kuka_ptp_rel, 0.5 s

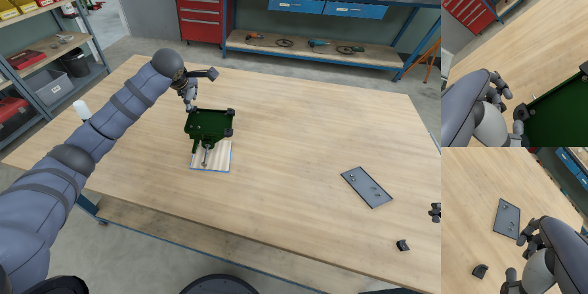R joints -22 35 52 112 70 -85 -34, 342 -518 128, 6 2 -100, 97 24 7, 23, tips 16 21 107, 17 73 108, 7 43 74, -10 40 66, -21 39 60. L joints 58 28 -44 92 34 -89 39, 648 169 219, 0 0 -100, -100 -1 0, 22, tips 17 -21 107, 17 -73 107, 6 -44 74, -10 -40 66, -21 -39 59. Torso joints 690. Base. Head 7 50. Camera 127 9 637, 64 8 -77, 12 -99 0

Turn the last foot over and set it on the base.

R: PTP_REL {A1 -0.28, A2 -6.39, A3 -6.27, A4 -8.14, A5 -3.86, A6 10.02, A7 -10.62}
L: GRIP(22.5)
